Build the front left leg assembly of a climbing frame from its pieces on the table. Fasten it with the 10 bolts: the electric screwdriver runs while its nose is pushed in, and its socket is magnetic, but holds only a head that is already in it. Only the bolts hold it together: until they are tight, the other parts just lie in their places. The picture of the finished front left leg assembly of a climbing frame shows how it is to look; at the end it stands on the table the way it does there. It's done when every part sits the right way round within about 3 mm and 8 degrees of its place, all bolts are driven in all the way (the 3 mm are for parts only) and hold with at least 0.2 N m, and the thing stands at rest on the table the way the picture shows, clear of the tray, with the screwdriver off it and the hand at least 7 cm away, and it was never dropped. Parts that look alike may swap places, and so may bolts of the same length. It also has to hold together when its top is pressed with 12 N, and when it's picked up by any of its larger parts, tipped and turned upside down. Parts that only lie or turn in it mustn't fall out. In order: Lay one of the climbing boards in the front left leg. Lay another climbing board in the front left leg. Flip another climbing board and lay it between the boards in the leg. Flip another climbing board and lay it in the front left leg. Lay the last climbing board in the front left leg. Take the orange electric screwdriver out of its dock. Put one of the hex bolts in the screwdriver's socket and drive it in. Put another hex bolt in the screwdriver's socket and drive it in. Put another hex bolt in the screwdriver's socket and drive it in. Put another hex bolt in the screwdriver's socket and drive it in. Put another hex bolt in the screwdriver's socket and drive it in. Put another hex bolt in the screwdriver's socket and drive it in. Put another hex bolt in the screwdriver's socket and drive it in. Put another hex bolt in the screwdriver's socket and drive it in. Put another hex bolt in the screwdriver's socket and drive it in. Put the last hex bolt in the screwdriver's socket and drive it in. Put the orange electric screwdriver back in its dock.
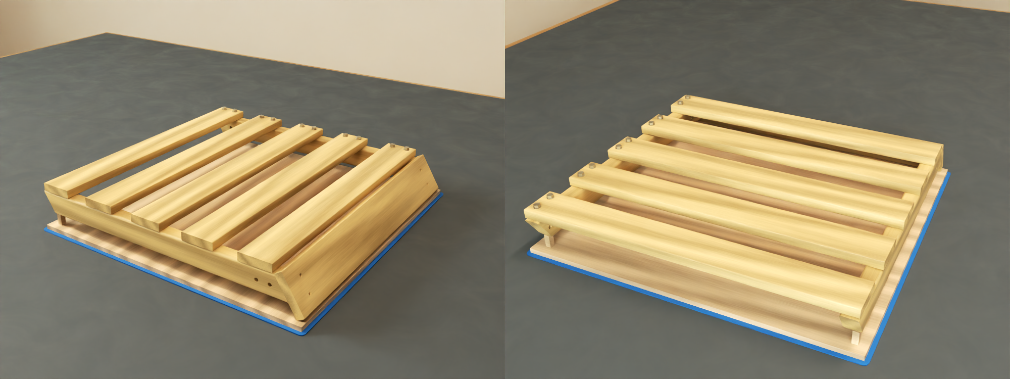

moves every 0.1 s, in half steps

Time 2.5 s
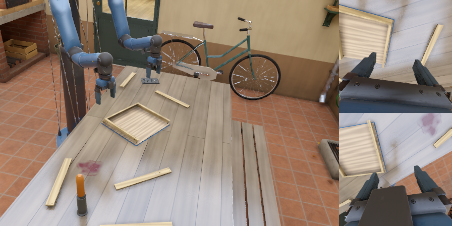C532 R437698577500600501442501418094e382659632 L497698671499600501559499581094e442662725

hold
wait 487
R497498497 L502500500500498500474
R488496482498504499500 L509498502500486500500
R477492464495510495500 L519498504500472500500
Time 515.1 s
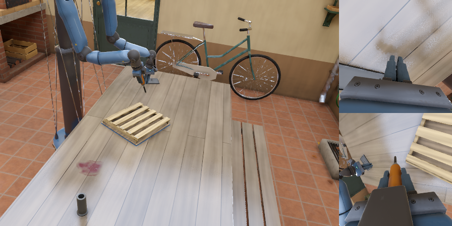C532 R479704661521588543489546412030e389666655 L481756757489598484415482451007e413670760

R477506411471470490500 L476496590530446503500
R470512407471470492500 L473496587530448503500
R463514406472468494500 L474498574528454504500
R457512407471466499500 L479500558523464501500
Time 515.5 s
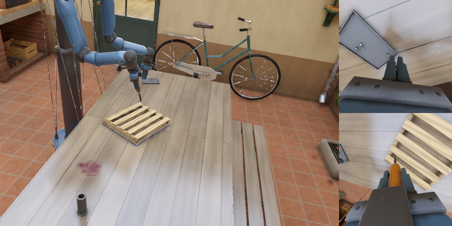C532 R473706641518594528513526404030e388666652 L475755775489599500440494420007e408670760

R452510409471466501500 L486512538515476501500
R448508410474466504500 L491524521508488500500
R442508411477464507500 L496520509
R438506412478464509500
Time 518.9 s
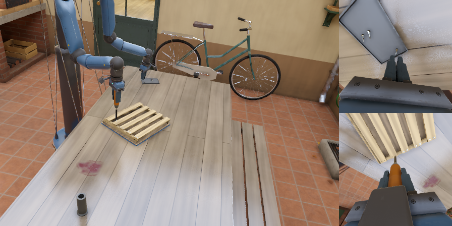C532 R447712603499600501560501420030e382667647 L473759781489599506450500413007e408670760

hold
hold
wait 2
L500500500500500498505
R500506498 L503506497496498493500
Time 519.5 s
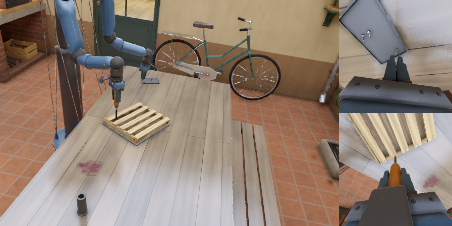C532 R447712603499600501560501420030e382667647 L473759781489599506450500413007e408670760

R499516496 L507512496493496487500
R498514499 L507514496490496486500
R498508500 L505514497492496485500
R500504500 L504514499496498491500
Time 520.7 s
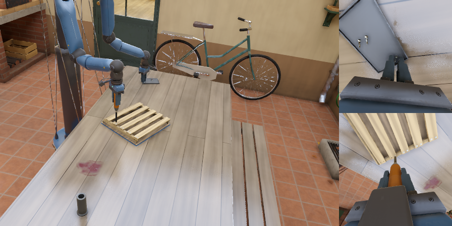C532 R447717602499600501560501420030e382667647 L475765780500600499453500412012e407670760

R498502500
hold
hold
L500500500
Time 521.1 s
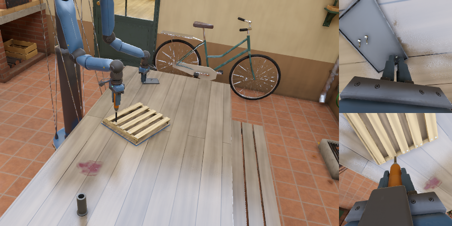C532 R447717603499600501560501420030e382667647 L475765780500600499453500412012e407670760

hold
hold
R500502500498500500500
hold
hold
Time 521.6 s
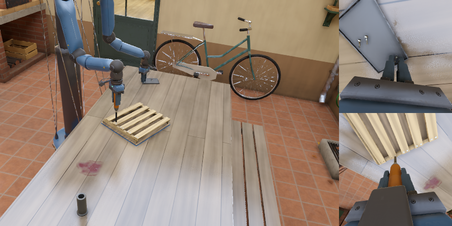C532 R447717603499600500560501420030e382667647 L475765780500600499453500412012e407670760

hold
hold
hold
hold
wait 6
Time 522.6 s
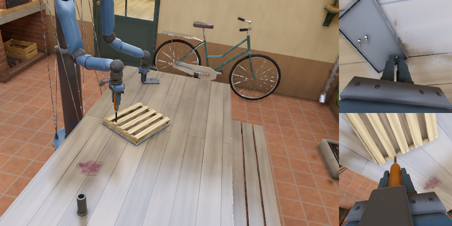C532 R447717603499600500560501420030e382667647 L475765780500600499453500412012e407670760

R500500500
R498494500
R498492500
hold
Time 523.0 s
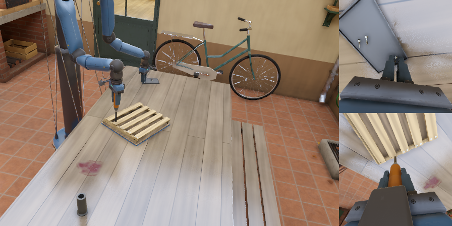C532 R446716603499600500560501420030e381667648 L475765780500600499453500412012e407670760

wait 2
R500498500
R500500500
R500502500
R500502500
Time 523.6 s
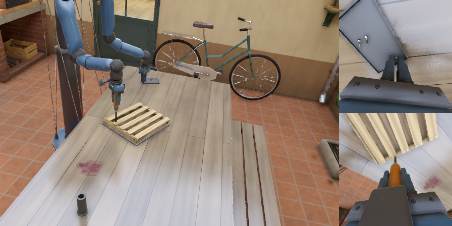C532 R447717603499600500560501420030e381667648 L475765780500600499453500412012e407670760

R500502502
hold
hold
hold
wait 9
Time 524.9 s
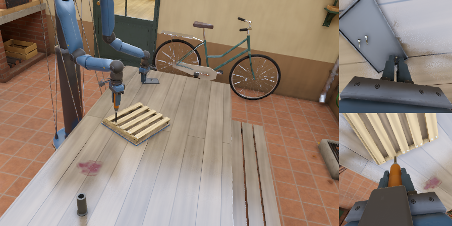C532 R447717603499600500560501420030e381667648 L475765780500600499453500412012e407670760

L500500500500500498495
hold
R498502500 L498500500500500500500
R498504500
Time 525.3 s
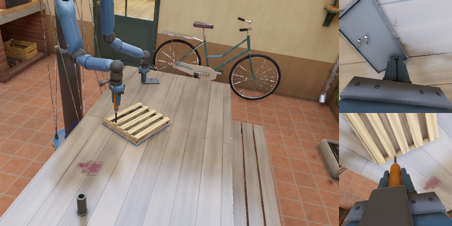C532 R446718603499600500560501420030e381667648 L475765780501600499453500412007e406670760

R500502500
R500500500
R500500500
hold
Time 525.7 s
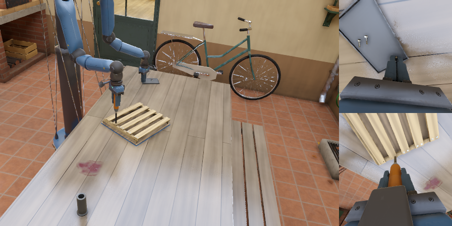C532 R447719603499600500560501420030e381667648 L475765780501600499453500412007e406670760

R500500500
hold
R500500500
R498502500
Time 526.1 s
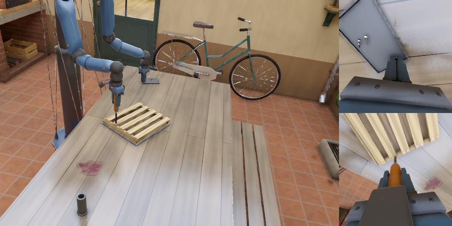C532 R447719603499600500560501420030e381667648 L475765780501600499453500412007e406670760

R498504500
R500506500
R500510500
R500510500
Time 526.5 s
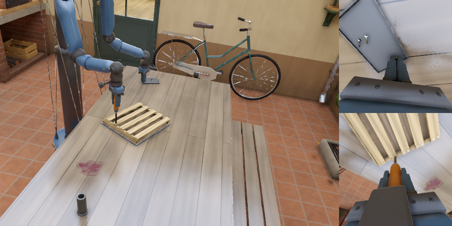C532 R447720603499600500560501420030e381667648 L475765780501600499453500412007e406670760

R498510500
R498510500
hold
hold
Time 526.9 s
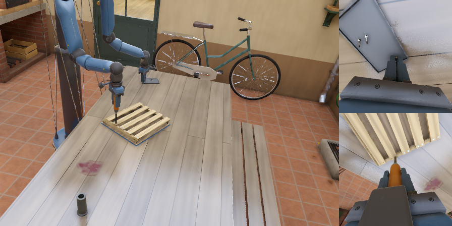C532 R447720603499600500560500420030e381667648 L475765780501600499453500412007e406670760

hold
hold
hold
hold
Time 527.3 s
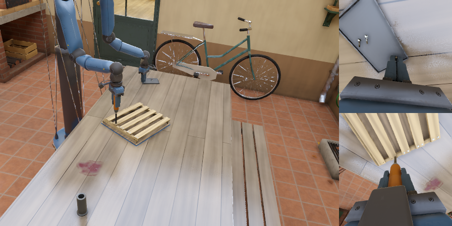C532 R447720603499600500560500420030e381667648 L475765780501600499453500412007e406670760

hold
hold
hold
hold
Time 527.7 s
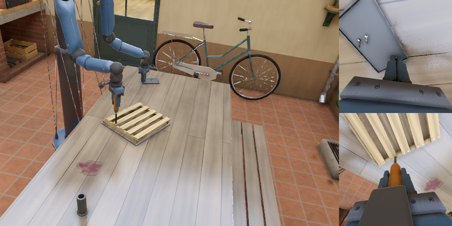C532 R447720603499600500560500420030e381667648 L475765780501600499453500412007e406670760

hold
hold
hold
hold
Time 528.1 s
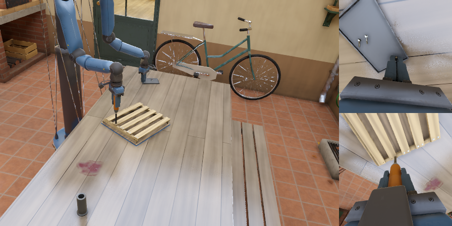C532 R447720603499600500560500420030e381667648 L475765780501600499453500412007e406670760

L502500501500508500500
R500508500 L505500503500520500500
R500510500 L507500504500526500500
R498510500 L508500506500528500500
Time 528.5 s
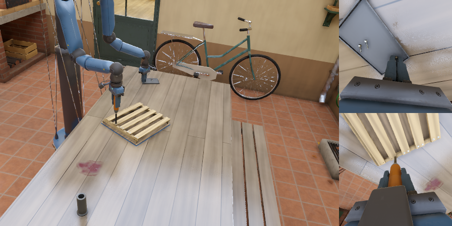C532 R447721603499600500560501420030e381667648 L476765781501600499440500420007e407670760

R498510499 L508498506500528500500
R498512499 L507498504500528500500
L507500504500528500500
L507500504500528500505
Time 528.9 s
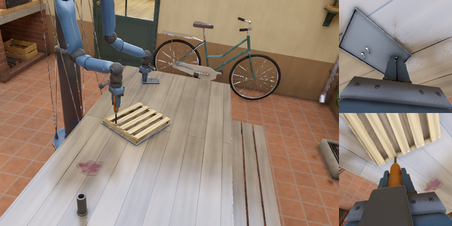C532 R446721603499600500560501420030e381667648 L477765783501600499424500435007e409670760

L507498503500522500500
hold
hold
hold
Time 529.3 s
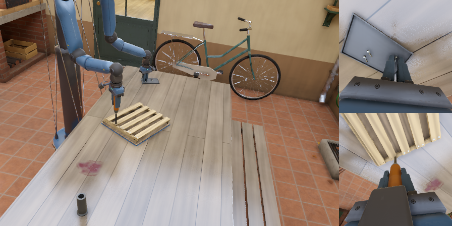C532 R447721603499600500560501420030e381667648 L478765783501600499420500440012e410670761

hold
hold
hold
hold
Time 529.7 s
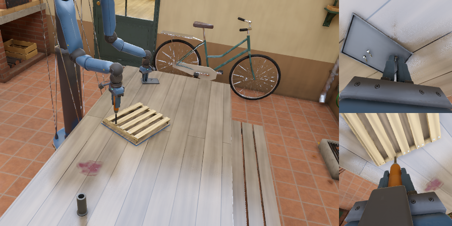C532 R447721603499600500560501420030e381667648 L478765783501600499420500440012e410670761

L500496498
L500488498500500500503
L497476503508500506500
L494468508520500516500
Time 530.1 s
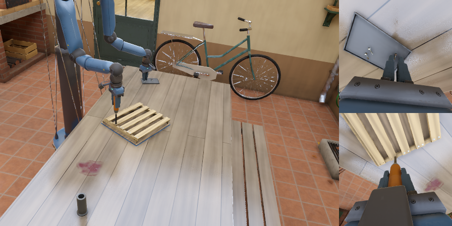C532 R446721603499600500560501420030e381667648 L477761783497600503420499440015e409670760

L496474507520500516500
R500508500 L499486504510500508494
hold
hold
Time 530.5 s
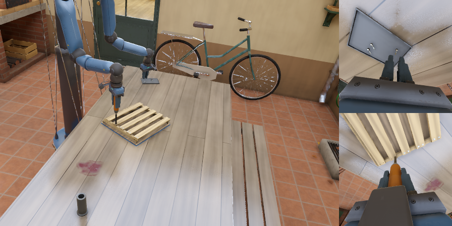C532 R447721603499600500560501420030e381667648 L477758784492599510420499440015e410670760

hold
hold
hold
hold
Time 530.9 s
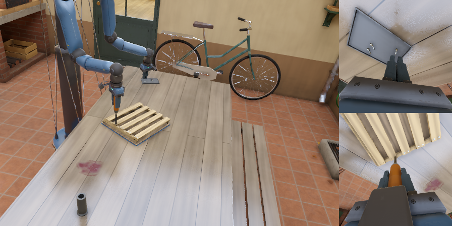C532 R447721603499600500560501420030e381667648 L477758784492599510420499440007e410670760

hold
hold
hold
hold
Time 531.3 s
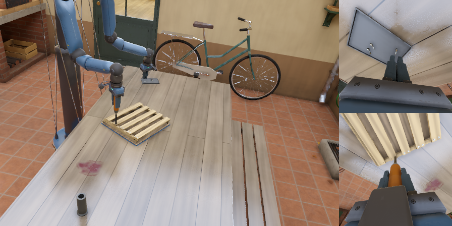C532 R447721603499600500561501420030e381667648 L477758784492599510420499440007e410670760

hold
hold
hold
hold
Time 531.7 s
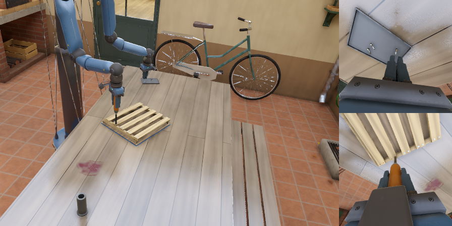C532 R447721603499600500560501420030e381667648 L477758784492599510420499440007e410670760

hold
hold
hold
hold
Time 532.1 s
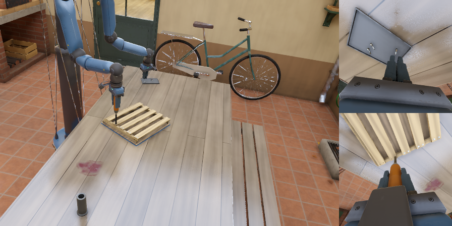C532 R447721603499600500560501420030e381667648 L477758784492599510420499440007e410670760

hold
hold
hold
hold
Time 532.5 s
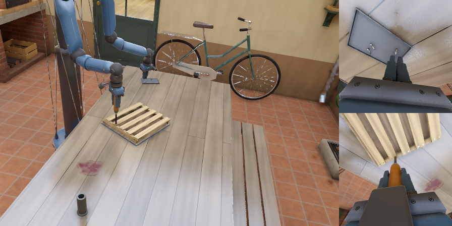C532 R447721603499600500560501420030e381667648 L477758784492599510420499440007e410670760

hold
hold
hold
hold
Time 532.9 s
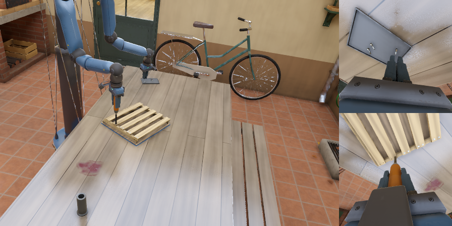C532 R447721603499600500560501420030e381667648 L477758784492599510420499440007e410670760

hold
hold
hold
R498502500
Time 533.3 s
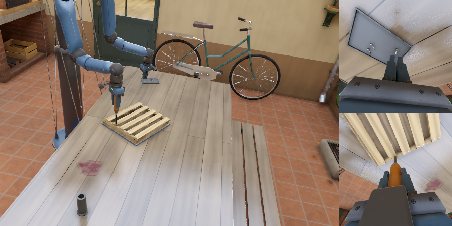C532 R447721603499600500560501420030e381667648 L477758784492599510420499440007e410670760

R498498500
R498494500
R498488500
R500474500
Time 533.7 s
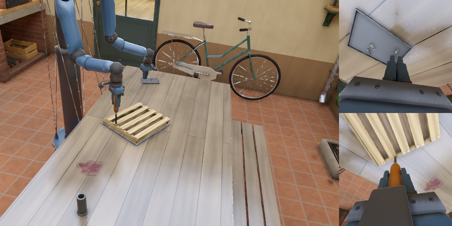C532 R447720603499600500560501420030e381667648 L477758784492599510420499440007e410670760

R498462500
R498462500
R500466500
R500476500
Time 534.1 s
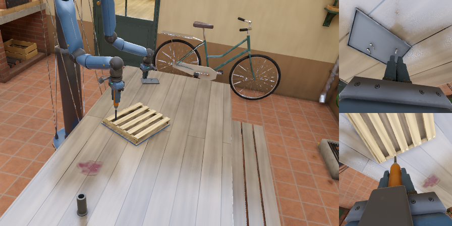C532 R446712603499600500560500420030e382667647 L477758784492599510420499440007e410670760

R500486500
R500492500
L500500500
hold
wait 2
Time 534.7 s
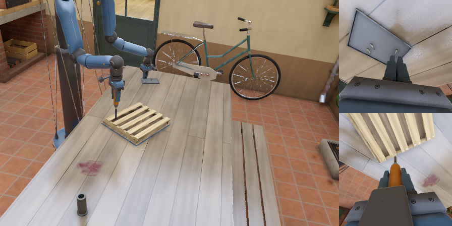C532 R446711603499600500560501420030e382667647 L477758784492599510420499440007e410670760

R500498500
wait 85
L500506502500504500500
L499516502500510500500
L499524502500510500500
